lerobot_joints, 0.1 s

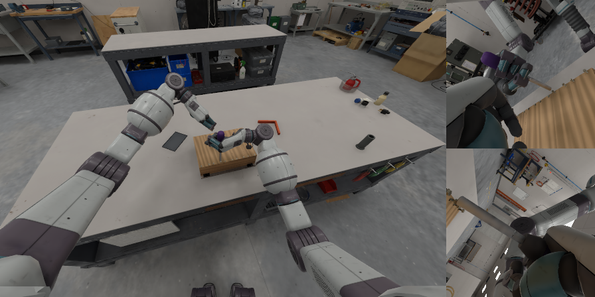R joints 39 10 -15 93 109 -82 -159, 650 75 240, 45 89 7, -89 44 11, 0, tips 48 77 128, 30 51 81, 8 50 80. L joints 70 23 -38 71 97 -99 -111, 751 68 195, 16 -43 -89, 77 62 -16, 1, tips 24 -43 133, 27 -74 135, 9 -54 93. Torso joints 508. Base. Head 0 50. Camera 174 1 713, 64 0 -77, 0 -100 0
{"right_j1.pos": 38.6, "right_j2.pos": 9.7, "right_j3.pos": -14.8, "right_j4.pos": 92.8, "right_j5.pos": 109.0, "right_j6.pos": -82.3, "right_j7.pos": -159.2, "right_grip.pos": 0, "right_thumb_x.pos": 47.6, "right_thumb_y.pos": 77.0, "right_thumb_z.pos": 127.8, "right_index_x.pos": 29.9, "right_index_y.pos": 50.8, "right_index_z.pos": 80.7, "right_middle_x.pos": 7.5, "right_middle_y.pos": 50.1, "right_middle_z.pos": 80.2, "left_j1.pos": 70.1, "left_j2.pos": 23.3, "left_j3.pos": -37.9, "left_j4.pos": 71.5, "left_j5.pos": 97.0, "left_j6.pos": -99.0, "left_j7.pos": -111.1, "left_grip.pos": 1, "left_thumb_x.pos": 24.4, "left_thumb_y.pos": -42.6, "left_thumb_z.pos": 133.3, "left_index_x.pos": 26.7, "left_index_y.pos": -73.5, "left_index_z.pos": 135.4, "left_middle_x.pos": 8.7, "left_middle_y.pos": -54.4, "left_middle_z.pos": 93.1, "t1.pos": 507.5, "forward.pos": 0.0, "left.pos": 0.0, "turn_left.pos": 0.0, "pan.pos": 0.0, "tilt.pos": 50.1}

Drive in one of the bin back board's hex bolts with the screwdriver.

{"right_j1.pos": 38.6, "right_j2.pos": 9.8, "right_j3.pos": -14.8, "right_j4.pos": 92.7, "right_j5.pos": 108.9, "right_j6.pos": -82.4, "right_j7.pos": -159.0, "right_grip.pos": 0, "right_thumb_x.pos": 46.7, "right_thumb_y.pos": 79.5, "right_thumb_z.pos": 126.4, "right_index_x.pos": 31.7, "right_index_y.pos": 57.8, "right_index_z.pos": 72.7, "right_middle_x.pos": 7.9, "right_middle_y.pos": 53.0, "right_middle_z.pos": 76.1, "left_j1.pos": 70.1, "left_j2.pos": 23.3, "left_j3.pos": -37.9, "left_j4.pos": 71.5, "left_j5.pos": 97.0, "left_j6.pos": -98.9, "left_j7.pos": -111.1, "left_grip.pos": 1, "left_thumb_x.pos": 24.5, "left_thumb_y.pos": -42.6, "left_thumb_z.pos": 133.3, "left_index_x.pos": 26.6, "left_index_y.pos": -73.0, "left_index_z.pos": 134.9, "left_middle_x.pos": 8.7, "left_middle_y.pos": -53.9, "left_middle_z.pos": 93.0, "t1.pos": 507.5, "forward.pos": 0.1, "left.pos": 0.1, "turn_left.pos": 0.0, "pan.pos": -0.1, "tilt.pos": 50.1}
